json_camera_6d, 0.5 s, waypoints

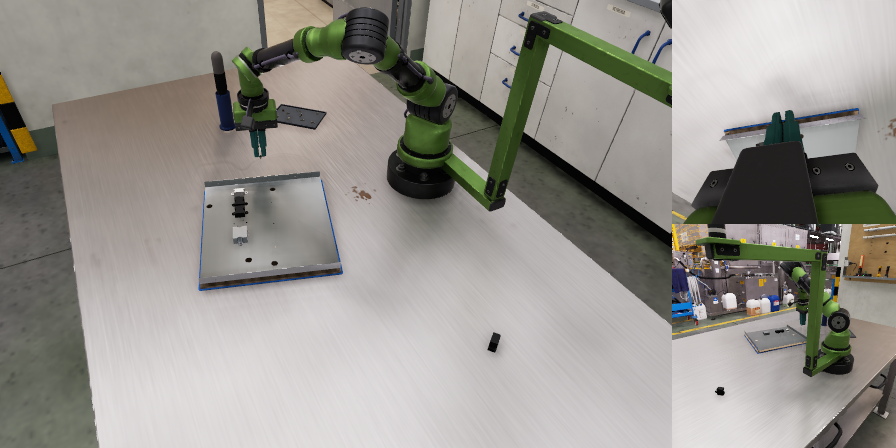R -184 -180 1198, -1 71 70, 99 -11 12, 6. Camera 752, 0 -74 -67
{"arm": {"position": [-0.184, -0.180, 1.198], "rotation": [-0.159, -0.694, 0.702, 0.987, -0.106, 0.118], "gripper": 0.006}}

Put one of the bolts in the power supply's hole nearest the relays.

{"arm": {"position": [-0.200, -0.062, 1.090], "rotation": [-0.154, -0.477, 0.865, 0.988, -0.105, 0.118], "gripper": 0.005}}
